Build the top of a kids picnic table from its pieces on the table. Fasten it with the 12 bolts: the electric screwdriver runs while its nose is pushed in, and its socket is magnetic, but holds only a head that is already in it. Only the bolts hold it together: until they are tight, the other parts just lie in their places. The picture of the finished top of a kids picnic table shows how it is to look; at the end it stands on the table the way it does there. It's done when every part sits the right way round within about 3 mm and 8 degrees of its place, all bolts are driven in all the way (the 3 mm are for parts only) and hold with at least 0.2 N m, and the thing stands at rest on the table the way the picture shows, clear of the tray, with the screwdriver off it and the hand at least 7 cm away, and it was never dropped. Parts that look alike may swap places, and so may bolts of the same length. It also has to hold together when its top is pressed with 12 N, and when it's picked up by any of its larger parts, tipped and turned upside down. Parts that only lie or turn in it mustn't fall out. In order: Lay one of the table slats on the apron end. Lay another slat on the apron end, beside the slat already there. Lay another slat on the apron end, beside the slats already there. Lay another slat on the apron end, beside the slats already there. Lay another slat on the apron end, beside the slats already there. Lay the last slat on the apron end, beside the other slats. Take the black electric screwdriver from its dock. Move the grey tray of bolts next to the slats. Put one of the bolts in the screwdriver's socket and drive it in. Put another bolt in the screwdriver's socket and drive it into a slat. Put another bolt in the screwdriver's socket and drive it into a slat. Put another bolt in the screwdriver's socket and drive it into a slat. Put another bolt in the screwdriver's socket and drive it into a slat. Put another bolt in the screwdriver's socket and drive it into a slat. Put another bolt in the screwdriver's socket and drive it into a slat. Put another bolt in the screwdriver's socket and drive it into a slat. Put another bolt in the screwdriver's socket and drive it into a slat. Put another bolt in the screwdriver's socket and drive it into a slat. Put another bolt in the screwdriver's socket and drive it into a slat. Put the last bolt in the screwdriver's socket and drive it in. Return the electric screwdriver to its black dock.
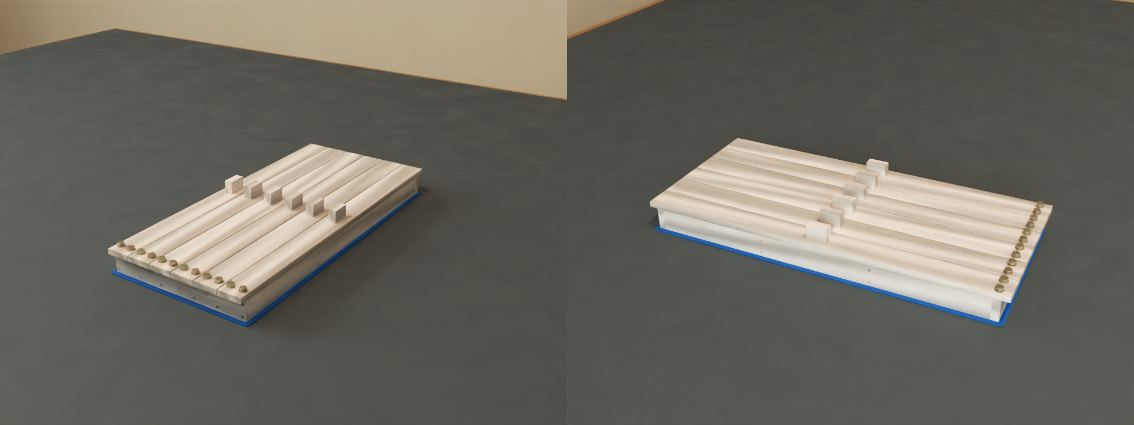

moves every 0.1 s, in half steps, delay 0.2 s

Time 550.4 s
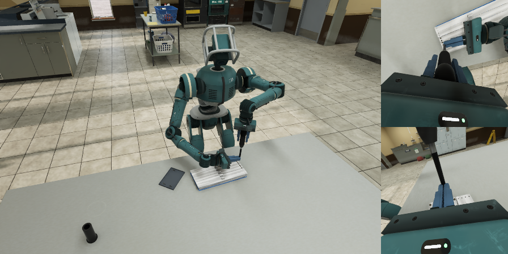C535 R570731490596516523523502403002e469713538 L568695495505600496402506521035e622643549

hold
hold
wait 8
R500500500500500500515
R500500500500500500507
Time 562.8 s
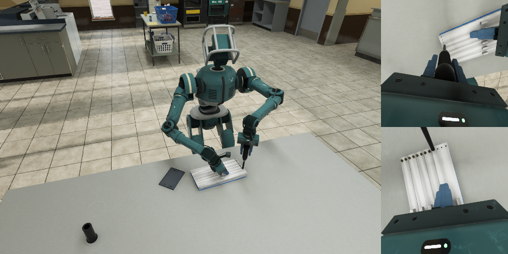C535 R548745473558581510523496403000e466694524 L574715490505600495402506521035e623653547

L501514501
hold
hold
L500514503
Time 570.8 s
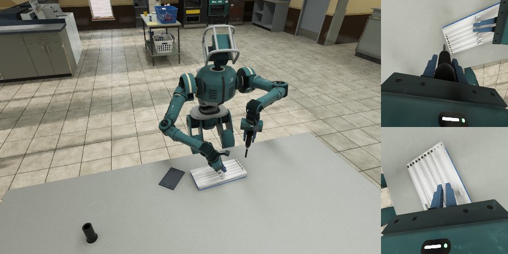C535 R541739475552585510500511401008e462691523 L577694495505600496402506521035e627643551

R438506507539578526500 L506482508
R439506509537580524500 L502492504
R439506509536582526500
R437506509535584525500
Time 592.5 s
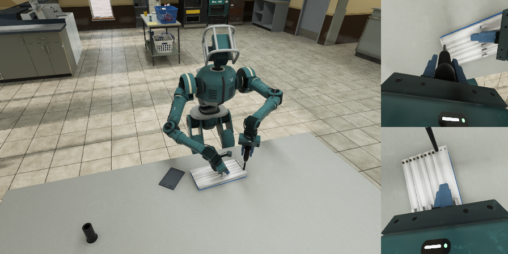C535 R549742472557582511523497403000e468695524 L575715487505600495402506521035e621654547

R499510501
R496514502
R497514503
R499512501
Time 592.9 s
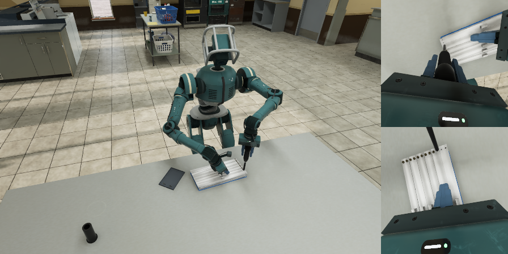C535 R549743473557582511523497403000e468696524 L575715487505600495402506521035e621654547

R499510501
R499512501
L500514500
hold
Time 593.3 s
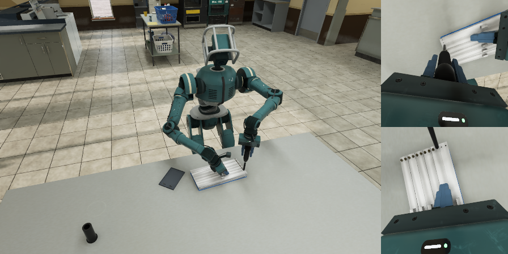C535 R548745473557581511523496403000e468697524 L575715487505600495402506520035e621654547

hold
hold
hold
L501514501
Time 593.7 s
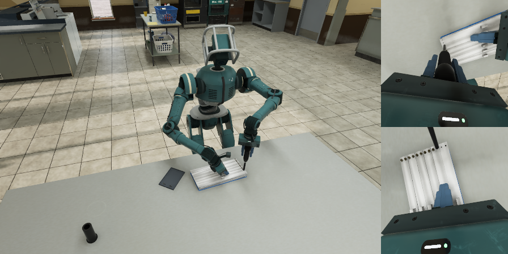C535 R548745473557581511523496403000e468697525 L575715487505600495402506521035e621654547

hold
hold
hold
hold
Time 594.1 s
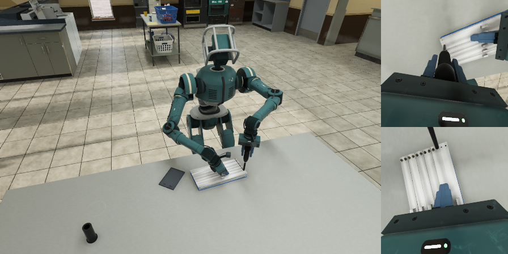C535 R548745473557581511523496403000e468697525 L575715487505600495402506520035e621654547

hold
L501514501
hold
hold
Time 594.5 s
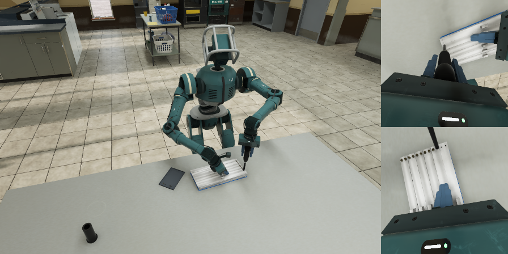C535 R548745473557581511523496403000e468697525 L575715487505600495402506520035e621654547

hold
hold
hold
hold
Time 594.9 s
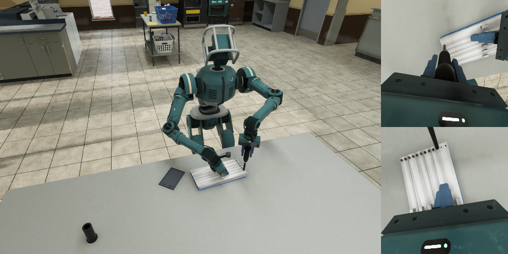C535 R548745473557581511523496403000e468697525 L575715487505600495402506520035e621654547

hold
hold
hold
hold
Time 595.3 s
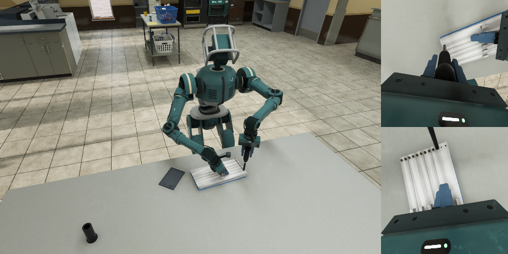C535 R548745473557581511523496403000e468697525 L575716487505600495402506520035e621654547

hold
hold
hold
hold
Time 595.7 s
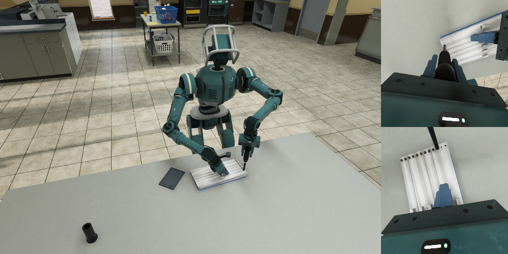C535 R548745473557581511523496403000e468697525 L575716487505600495402506520035e621654547

hold
hold
hold
L500512503501502499500
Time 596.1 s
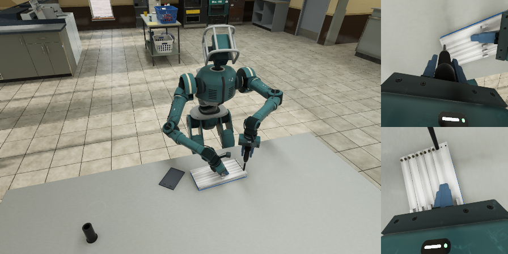C535 R548745473557581511523496403000e468697525 L575716487505600495402506520035e621655547

hold
hold
hold
hold
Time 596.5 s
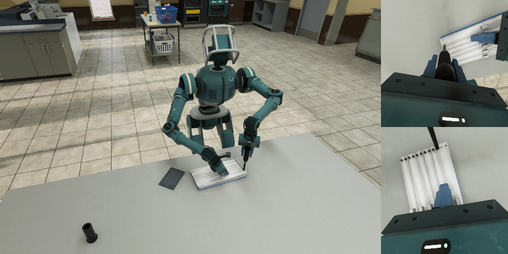C535 R548745473557581511523496403000e468697525 L575716487505600495402506520035e621654547

hold
hold
hold
hold
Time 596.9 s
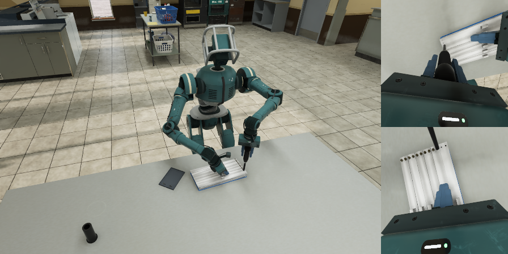C535 R548745473557581511523496403000e468697525 L575716487505600495402506520035e621654547

hold
hold
hold
hold
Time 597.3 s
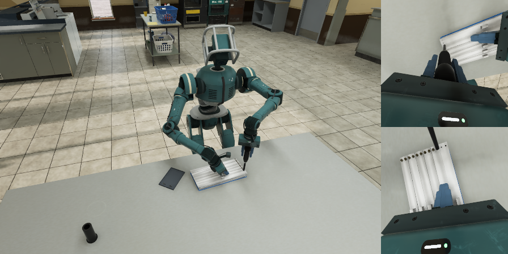C535 R548745473557581511523496403000e468697525 L575716487505600495402506520035e621654547

hold
hold
hold
hold
